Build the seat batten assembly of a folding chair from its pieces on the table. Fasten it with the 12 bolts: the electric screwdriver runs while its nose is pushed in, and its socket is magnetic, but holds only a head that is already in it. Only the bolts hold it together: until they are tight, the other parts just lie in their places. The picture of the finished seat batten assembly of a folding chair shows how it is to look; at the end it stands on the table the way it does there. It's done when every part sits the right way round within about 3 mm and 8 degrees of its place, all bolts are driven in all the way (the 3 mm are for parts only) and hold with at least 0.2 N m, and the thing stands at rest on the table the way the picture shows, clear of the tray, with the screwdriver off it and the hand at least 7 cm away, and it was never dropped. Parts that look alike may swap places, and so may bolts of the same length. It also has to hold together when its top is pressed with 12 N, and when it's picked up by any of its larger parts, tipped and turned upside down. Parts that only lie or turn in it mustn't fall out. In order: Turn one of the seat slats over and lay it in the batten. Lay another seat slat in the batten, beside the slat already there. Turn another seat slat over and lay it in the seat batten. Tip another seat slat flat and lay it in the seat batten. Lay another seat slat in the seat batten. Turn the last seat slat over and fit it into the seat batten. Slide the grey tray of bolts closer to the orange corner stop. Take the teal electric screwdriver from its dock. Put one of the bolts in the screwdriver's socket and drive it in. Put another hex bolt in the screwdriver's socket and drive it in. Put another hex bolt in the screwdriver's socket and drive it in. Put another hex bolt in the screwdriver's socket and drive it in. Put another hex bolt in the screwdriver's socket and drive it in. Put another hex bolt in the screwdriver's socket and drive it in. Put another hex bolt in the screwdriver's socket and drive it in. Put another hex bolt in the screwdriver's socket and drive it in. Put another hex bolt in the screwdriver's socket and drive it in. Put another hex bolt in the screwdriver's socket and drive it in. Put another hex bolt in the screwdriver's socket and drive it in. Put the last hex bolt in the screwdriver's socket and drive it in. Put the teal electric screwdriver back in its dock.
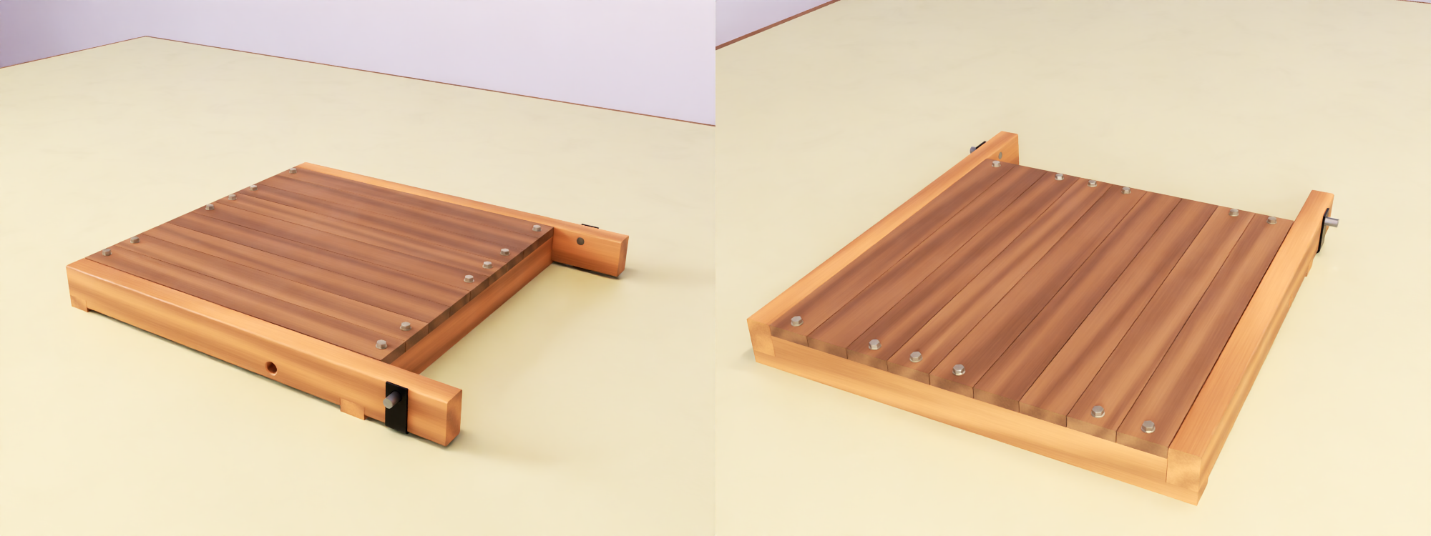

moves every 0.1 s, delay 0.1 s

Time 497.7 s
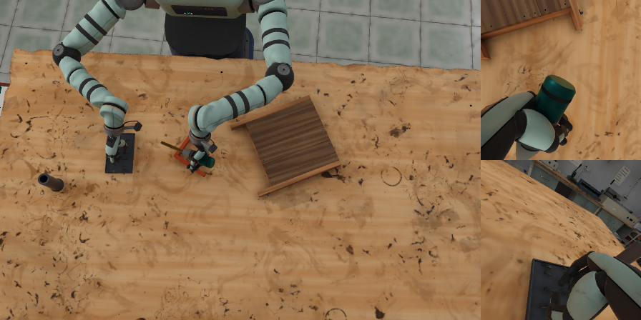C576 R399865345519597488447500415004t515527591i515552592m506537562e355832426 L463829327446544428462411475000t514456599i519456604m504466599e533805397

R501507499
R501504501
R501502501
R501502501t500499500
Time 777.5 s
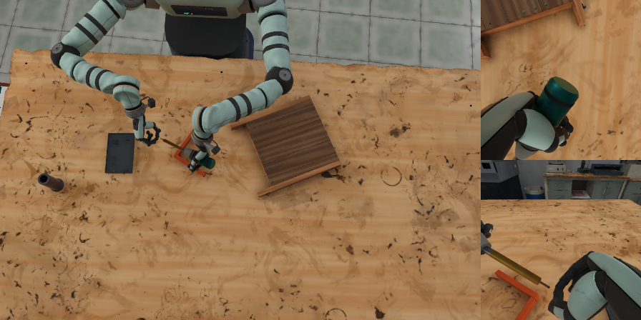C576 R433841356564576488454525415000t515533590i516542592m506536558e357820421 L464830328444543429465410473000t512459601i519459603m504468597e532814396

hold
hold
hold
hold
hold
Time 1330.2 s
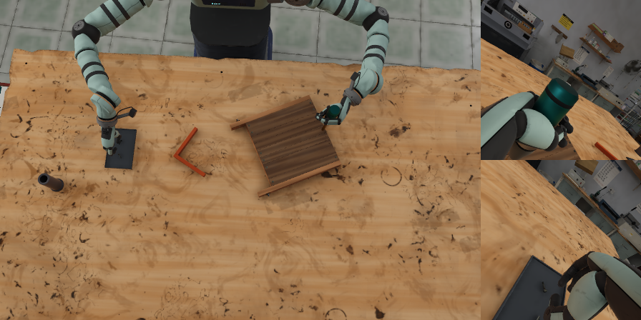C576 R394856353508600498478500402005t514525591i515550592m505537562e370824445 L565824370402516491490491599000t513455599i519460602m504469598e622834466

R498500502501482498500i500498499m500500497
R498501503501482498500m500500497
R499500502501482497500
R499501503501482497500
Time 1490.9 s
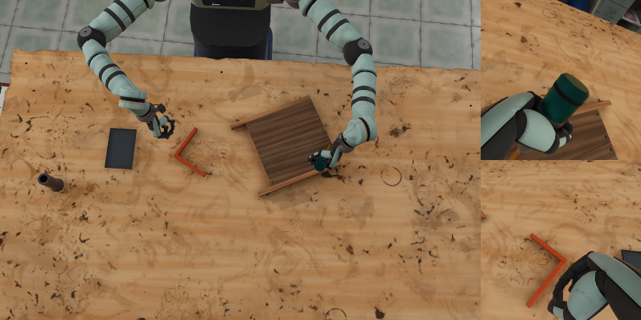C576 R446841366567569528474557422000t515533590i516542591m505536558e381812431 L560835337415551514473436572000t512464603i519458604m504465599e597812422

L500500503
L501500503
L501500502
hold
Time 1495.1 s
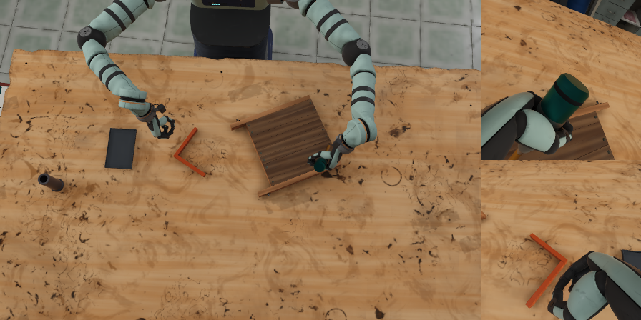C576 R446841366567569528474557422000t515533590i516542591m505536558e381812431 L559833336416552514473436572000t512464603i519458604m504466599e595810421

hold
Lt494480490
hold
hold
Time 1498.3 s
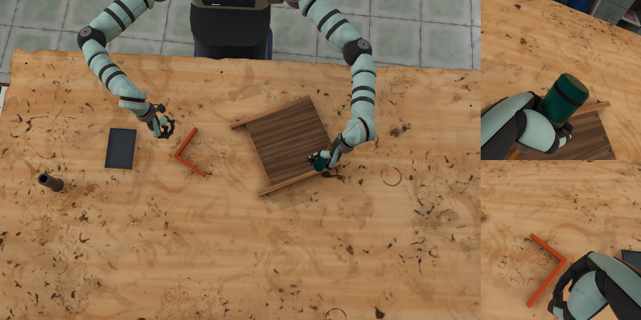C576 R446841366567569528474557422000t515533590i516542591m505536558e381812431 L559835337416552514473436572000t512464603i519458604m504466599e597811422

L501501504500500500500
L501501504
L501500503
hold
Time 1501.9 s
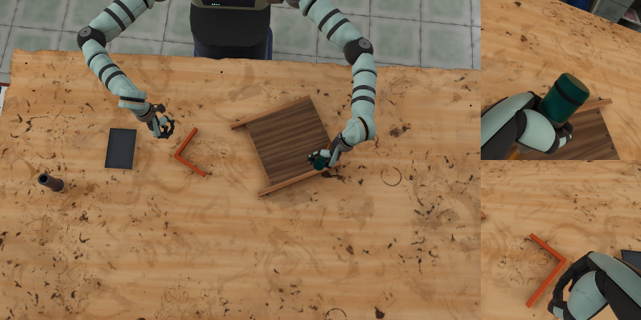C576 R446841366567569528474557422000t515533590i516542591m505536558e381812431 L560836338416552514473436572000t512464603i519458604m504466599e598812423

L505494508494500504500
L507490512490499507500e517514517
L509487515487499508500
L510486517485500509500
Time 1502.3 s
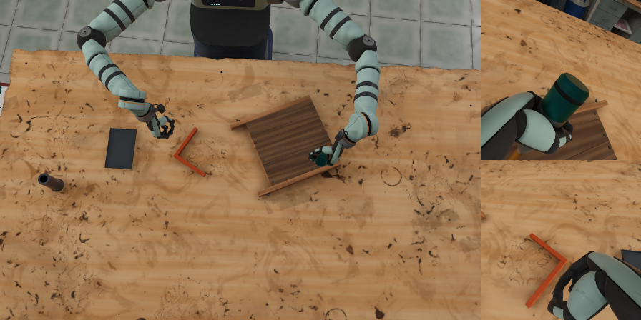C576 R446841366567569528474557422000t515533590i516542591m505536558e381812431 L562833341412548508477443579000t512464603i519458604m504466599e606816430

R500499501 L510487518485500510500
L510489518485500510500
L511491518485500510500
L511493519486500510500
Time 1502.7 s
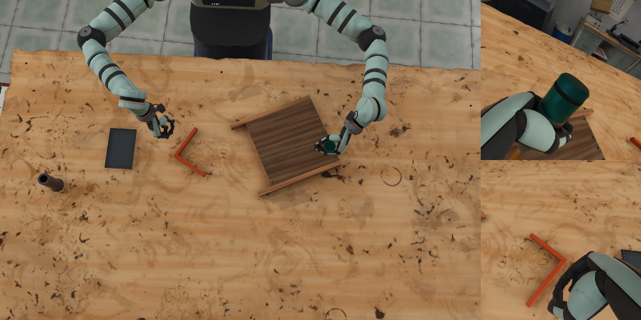C576 R446841366567569528474557422000t515533590i516542591m505536558e381812431 L566827348407537499483460590000t512464603i519458604m504466599e615821443

L511495520486500510500
L510496518486500509500
L508495515489500507500
L505497512492500505500
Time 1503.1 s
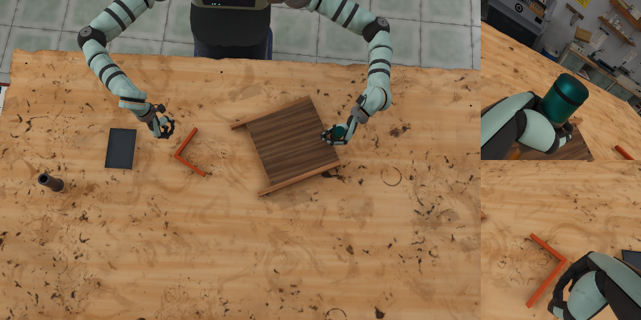C576 R446841366567569528474557422000t515533590i516542591m505536558e381812431 L571826355403523492487478597000t512464603i519458604m504466599e619828454

L502498508495501503500
L500499504498501502500
hold
hold
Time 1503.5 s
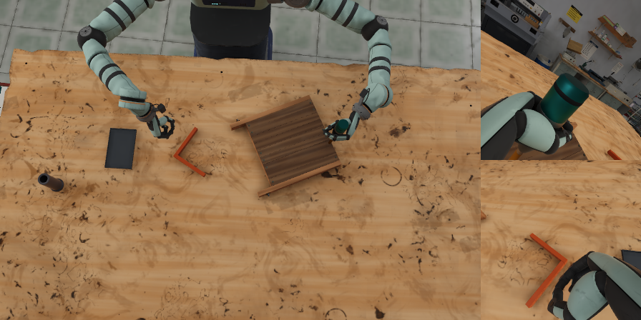C576 R446841366567569528474557422000t515533590i516542591m505536558e381812431 L572825357402518491488483598000t512464603i519458604m504466599e619831456

hold
hold
hold
hold
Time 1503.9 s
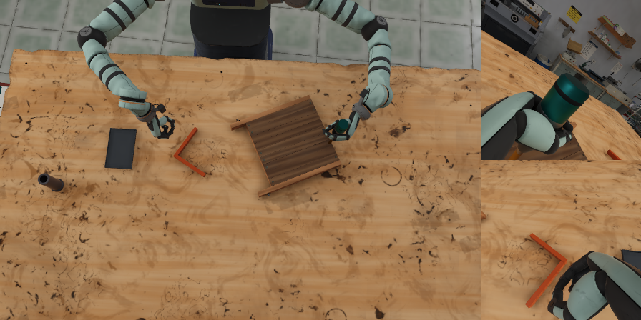C576 R446841366567569528474557422000t515533590i516542591m505536558e381812431 L572825357402518492488483598000t512464603i519458604m504466599e619831456

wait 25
L500499502
L500501502
L499504501
L499505501
L500504501
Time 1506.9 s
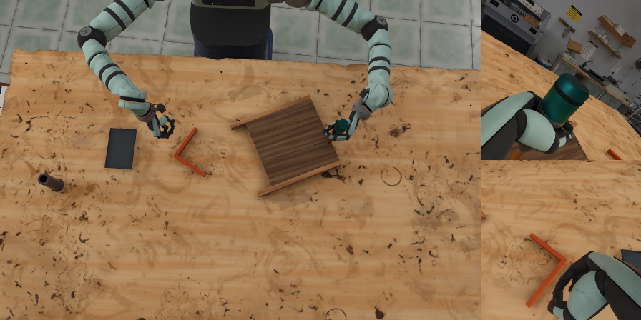C576 R446841366567569528474557422000t515533590i516542591m505536558e381812431 L571826358402519492488483598000t512464603i519458604m504466599e619832456

L500503501
hold
L500503500
hold
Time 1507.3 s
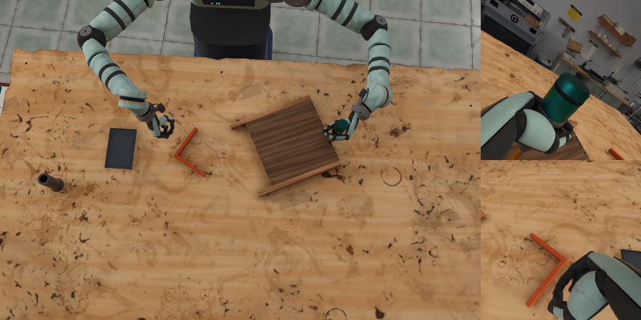C576 R446841366567569528474557422000t515533590i516542591m505536558e381812431 L571827358402519492488484598000t512464603i519458604m504466599e619832456

L500503500
hold
L500503500
hold
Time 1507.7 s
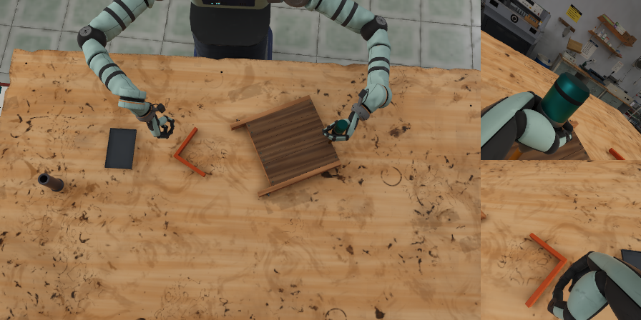C576 R446841366567569528474557422000t515533590i516542591m505536558e381812431 L571827357402520492488484598000t512464603i519458604m504466599e619832455

L500503501
hold
L500504501
hold
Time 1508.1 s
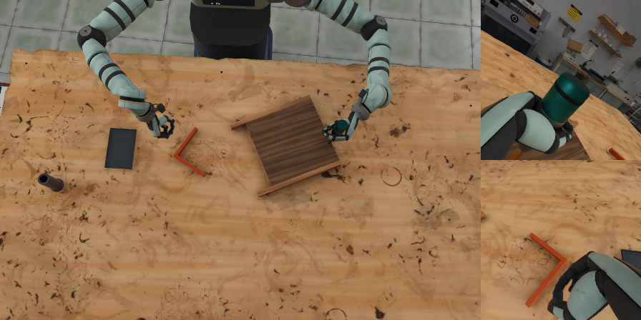C576 R446841366567569528474557422000t515533590i516542591m505536558e381812431 L571827358402520492488484598000t512464603i519458604m504466599e619832456

hold
L500504500
hold
hold
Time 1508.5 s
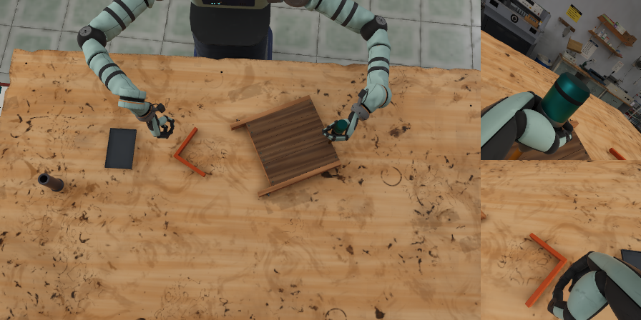C576 R446841366567569528474557422000t515533590i516542591m505536558e381812431 L571827357402520492488484598000t512464603i519458604m504466599e619832455

L501504501
hold
L500504500
L500505500
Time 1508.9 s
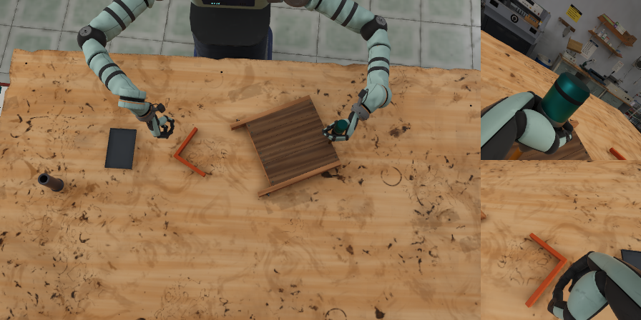C576 R446841366567569528474557422000t515533590i516542591m505536558e381812431 L571828358402520492488484598000t512464603i519458604m504466599e619832456

hold
hold
hold
L501504501
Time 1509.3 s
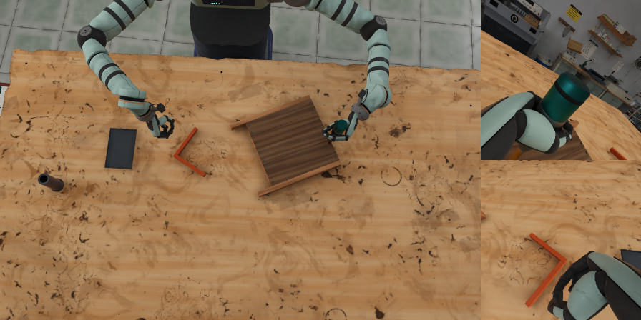C576 R446841366567569528474557422000t515533590i516542591m505536558e381812431 L571828358402520492488484598000t512464603i519458604m504466599e619832456

hold
L500504501
hold
L500505500
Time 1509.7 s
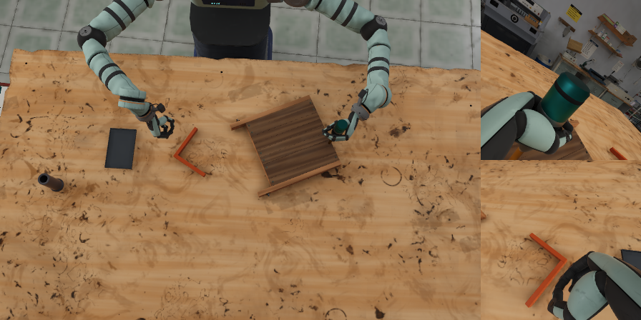C576 R446841366567569528474557422000t515533590i516542591m505536558e381812431 L571828358402520492488484598000t512464603i519458604m504466599e619832456

hold
hold
hold
hold
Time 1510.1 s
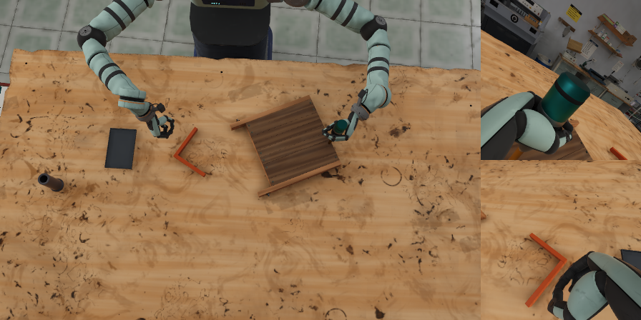C576 R446841366567569528474557422000t515533590i516542591m505536558e381812431 L571828358402520492488484598000t512464603i519458604m504466599e619832456

L500505500
hold
hold
hold
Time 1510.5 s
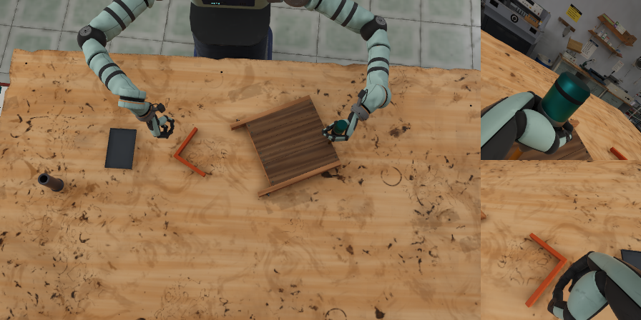C576 R446841366567569528474557422000t515533590i516542591m505536558e381812431 L571828358402520492488484598000t512464603i519458604m504466599e619833456

hold
hold
L500504500
hold
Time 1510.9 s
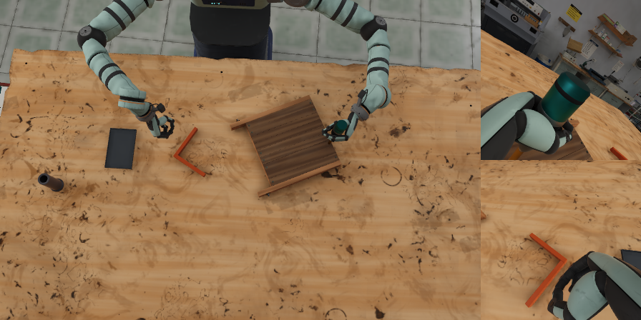C576 R446841366567569528474557422000t515533590i516542591m505536558e381812431 L571829358402520491488484598000t512464603i519458604m504466599e619833456

hold
hold
Lt494479489i498509497m500504499
hold
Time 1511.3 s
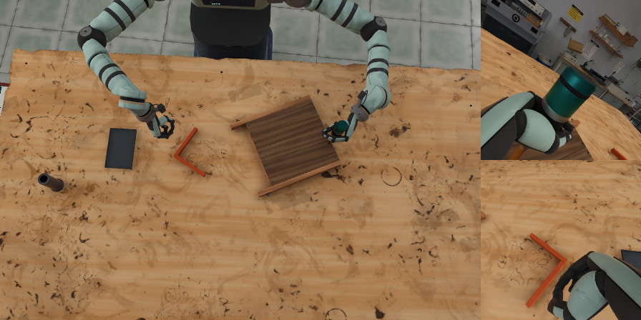C576 R446841366567569528474557422000t515533590i516542591m505536558e381812431 L571829357402519491488483598000t512464603i519457604m504466599e619833456

Li498509496
hold
hold
hold
hold
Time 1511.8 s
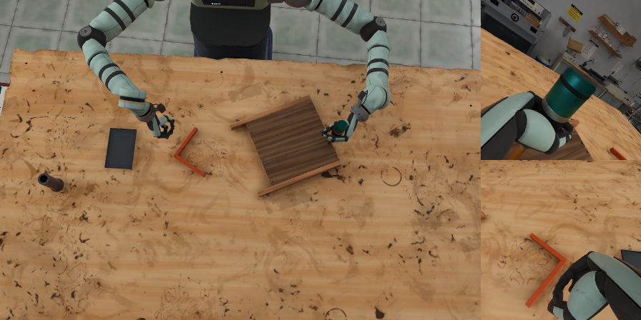C576 R446841366567569528474557422000t515533590i516542591m505536558e381812431 L571829357402519492488483598000t512464603i519458604m504465600e619833456

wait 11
Lt494479489
hold
hold
hold
hold
hold
hold
hold
hold
hold
L500501501
L500502501
L500502501
L499503502
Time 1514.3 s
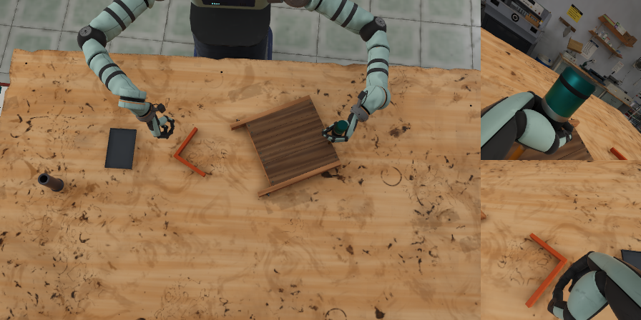C576 R446841366567569528474557422000t515533590i516542591m505536558e381812431 L571830357402519491488484598000t512464603i519458604m504465600e619834456

L499504502
L500503501m500506496
Li499508497
hold
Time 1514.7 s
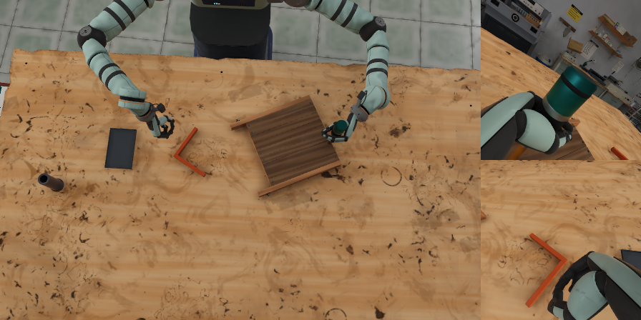C576 R446841366567569528474557422000t515533590i516542591m505536558e381812431 L571831358402519491488484598000t512464603i519458604m504465600e619834456

Lm500505498
Li498507497
Li498506498
hold
Lm499506496
Lt494480489
Lt494479489i497508497m500505498
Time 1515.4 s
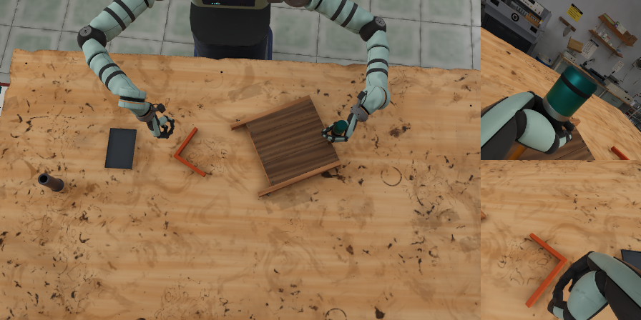C576 R446841366567569528474557422000t515533590i516542591m505536558e381812431 L571831358402519492488483598000t512464603i520457605m505465600e619834456

hold
hold
Lt494480489i498509496m499506496
hold
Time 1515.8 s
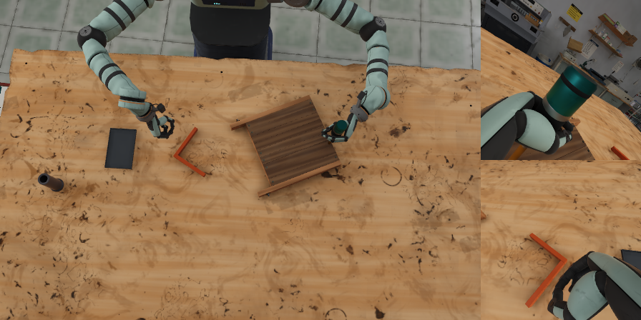C576 R446841366567569528474557422000t515533590i516542591m505536558e381812431 L571831358402519492488484598000t512464603i519457604m504465600e619834456

Lt494479489i498509496m500505498
hold
Li498507497
Li498506498m499507496
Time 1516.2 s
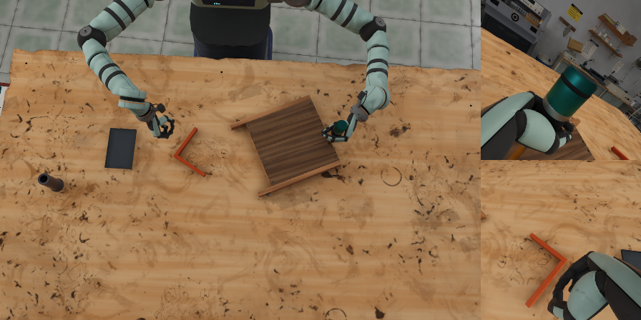C576 R446841366567569528474557422000t515533590i516542591m505536558e381812431 L571831358402519492488483598000t512465603i520458604m504465600e619834456

hold
hold
Li498509496m499507495
Lt494478489m499505497
hold
Li498506498
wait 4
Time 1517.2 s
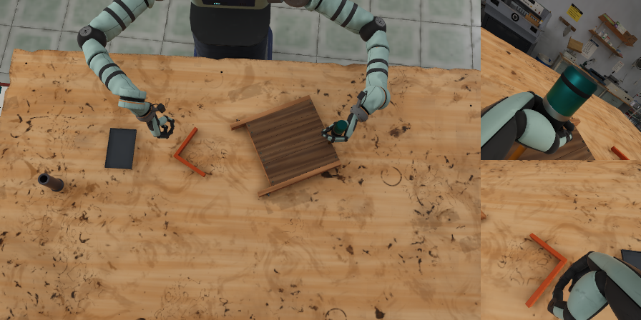C576 R446841366567569528474557422000t515533590i516542591m505536558e381812431 L571831358402519492488483598000t512464603i520458604m505465600e619834456

hold
hold
hold
hold
hold
Li497508497
hold
hold
hold
Li497509496
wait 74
L499501499501500500500
L498498498502500500500
L495498494506500498500
L492501490512500494500
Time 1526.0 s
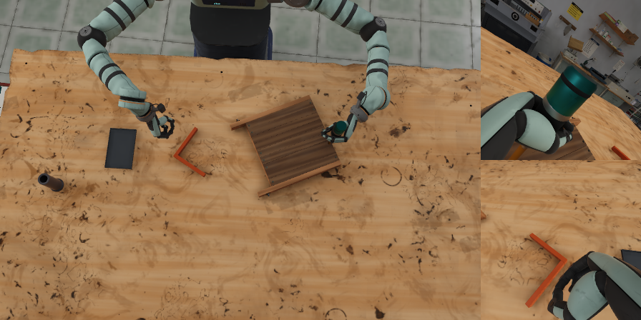C576 R446841366567569528474557422000t515533590i516542591m505536558e381812431 L571830357402521492488481597000t512464603i520458604m505465600e618831454

L491503487515500492500
L491503485515499492500
L491504485516499491500
L492506486516499490500
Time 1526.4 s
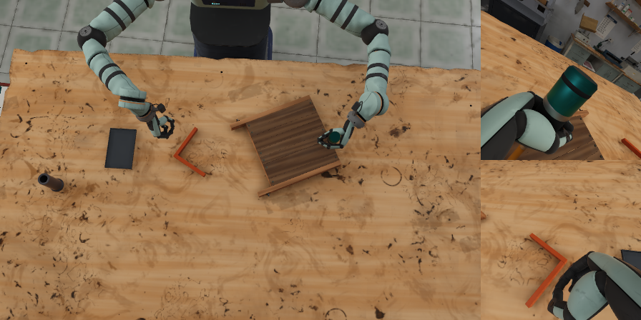C576 R446841366567569528474557422000t515533590i516542591m505536558e381812431 L567832350406534498485462591000t512464603i520458604m505465600e615822443

L492508487516499491500
L491508488515500491500i498508497
L493505490512500492500
L495501494508499495500
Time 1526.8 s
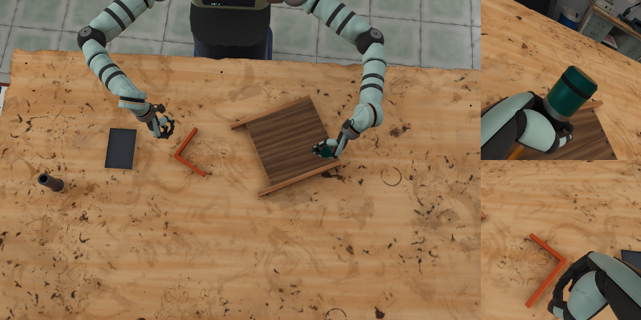C576 R446841366567569528474557422000t515533590i516542591m505536558e381812431 L563836344411546508478444580000t512464603i520458604m505465600e607816432

L497492497504499497500i498507497
L499484499
L499480501
L500478501i498506498m499507496
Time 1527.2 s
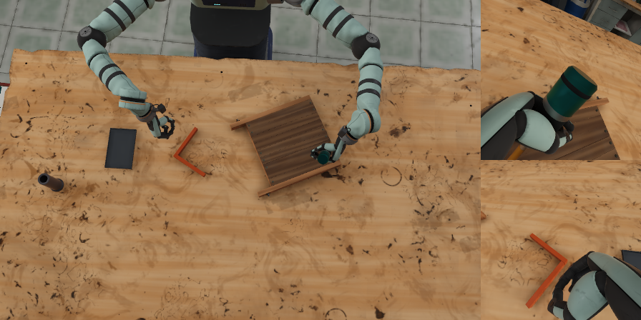C576 R446841366567569528474557422000t515533590i516542591m505536558e381812431 L563833342413548510475440576000t512464603i521458604m505465600e604813429

L500483501
Lt494479489m499507495
hold
hold
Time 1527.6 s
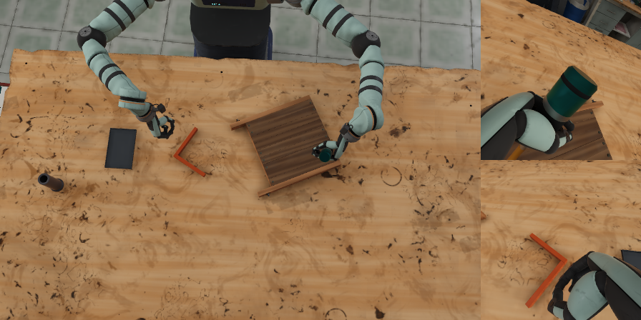C576 R446841366567569528474557422000t515533590i516542591m505536558e381812431 L563828342413548510475440576000t512464603i521457604m504465600e604811428

hold
Lm499508495
hold
hold
hold
hold
hold
hold
Li497507497
hold
Lm499508494
Lm499509494
hold
hold
hold
hold
Lt495480490
hold
Lm499509493
hold
hold
hold
Lm499510493
hold
hold
hold
Lm499510492
hold
hold
hold
hold
hold
hold
Lm499511492
hold
Lm499511491
hold
hold
hold
hold
Lt496480490
hold
hold
hold
hold
Lm499511490
hold
hold
hold
hold
hold
hold
hold
hold
hold
Lm499512490
hold
hold
hold
hold
hold
hold
hold
hold
hold
hold
hold
hold
hold
hold
hold
hold
Lm498512489
hold
hold
hold
Lm498512490
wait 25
Lt496480491
Lm498512489
hold
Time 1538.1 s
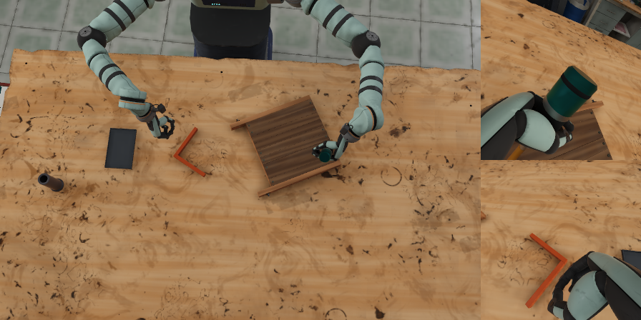C576 R446841366567569528474557422000t515533590i516542591m505536558e381812431 L563828342413548510475440576000t512464603i521458604m504466599e604811428

Lt496482491i497508497
Lt497484492i497509496m499507494
Li497510496m499507495
hold
Li496508497
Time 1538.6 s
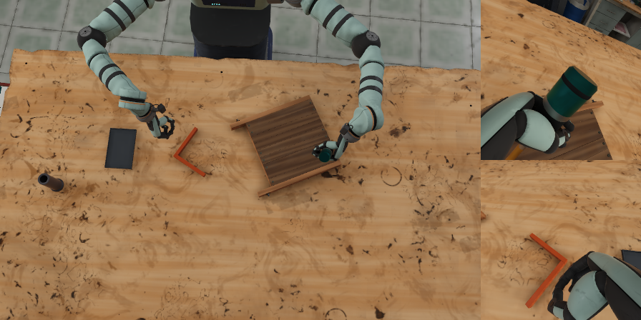C576 R446841366567569528474557422000t515533590i516542591m505536558e381812431 L563828342413548510475440576000t511462601i522458604m504470595e604811428

hold
Lm499506495
Li497511495
L499496502498500500500i498512495m499506496
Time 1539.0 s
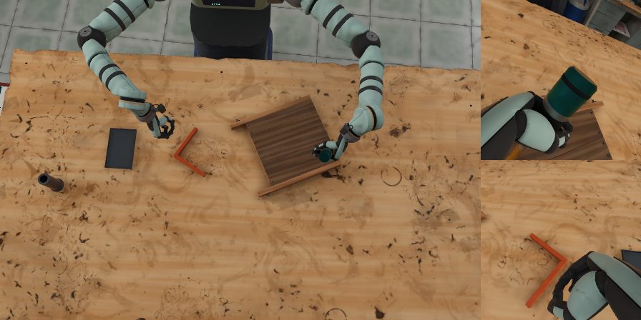C576 R446841366567569528474557422000t515533590i516542591m505536558e381812431 L563828342413548510475440576000t511462601i518457604m504470595e604811428

L499495502496500502500
L500493502493500504500
L500491503490500506500t498484493i496505499
L500489503488500507500i496505498m500505496
